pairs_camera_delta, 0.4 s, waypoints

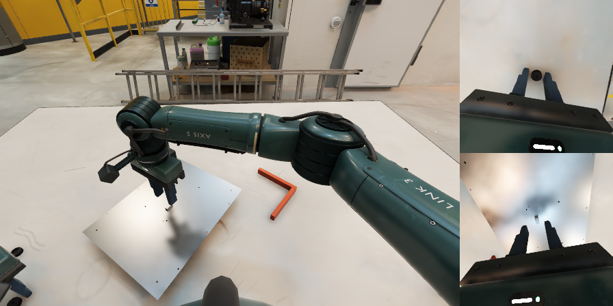R -152 99 501, 0 76 65, -84 -35 41, 34. L -428 294 418, 0 76 65, -47 58 -67, 31. Base. Camera 507, 0 -76 -65

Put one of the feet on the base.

R: position x=+0 y=+0 z=+0 rotation rx=+0.0 ry=+0.1 rz=+0.0 | L: position x=+0 y=-3 z=-3 rotation rx=+0.0 ry=-0.1 rz=+0.0 | base forward=+0 left=+0 turn_left=+0.0
